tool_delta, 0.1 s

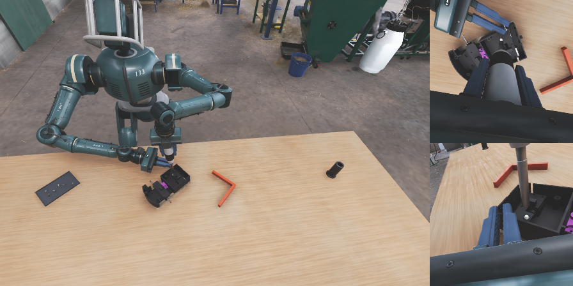R -158 796 548, 97 21 -9, -10 0 -100, 7. L -144 660 512, 0 100 0, 99 0 15, 37. Base. Camera 863, 5 75 65, 100 -6 0

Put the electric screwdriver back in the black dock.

R498500500500499500501 L500500499500500500465 B500500500
